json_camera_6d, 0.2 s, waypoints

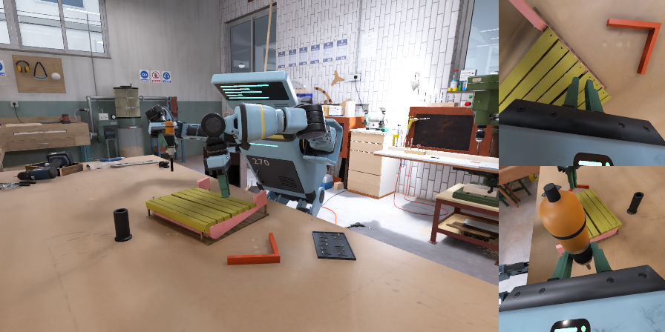R -324 -88 1168, 48 70 -53, -81 12 -57, 35. L -72 81 861, 16 97 21, -9 22 -97, 13. Base. Camera 1153, 0 -98 -22
{"right": {"position": [-0.324, -0.088, 1.168], "rotation": [0.336, -0.701, -0.629, -0.811, 0.124, -0.572], "gripper": 0.035}, "left": {"position": [-0.072, 0.081, 0.861], "rotation": [0.983, -0.138, -0.125, -0.092, 0.223, -0.970], "gripper": 0.013}, "base": [0.000, 0.000, 0.000]}

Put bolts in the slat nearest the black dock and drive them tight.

{"right": {"position": [-0.324, -0.089, 1.168], "rotation": [0.336, -0.702, -0.628, -0.811, 0.123, -0.572], "gripper": 0.000}, "left": {"position": [-0.022, 0.089, 0.838], "rotation": [0.948, -0.280, -0.150, -0.090, 0.217, -0.972], "gripper": 0.013}, "base": [0.000, 0.000, 0.000]}
